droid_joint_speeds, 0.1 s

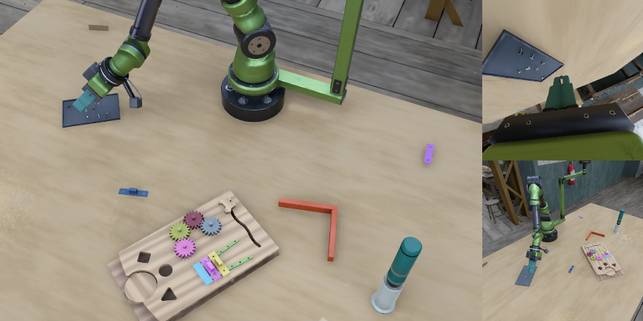R joints 51 19 3 135 36 -24 10, 263 -349 76, 33 -62 -71, 94 19 27, 5. Camera 936 397 993, -57 -26 -78, -42 91 0

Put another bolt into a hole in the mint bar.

[-0.04, -0.31, 0.27, -0.02, 0.11, 1.07, 0.24, 1.00]
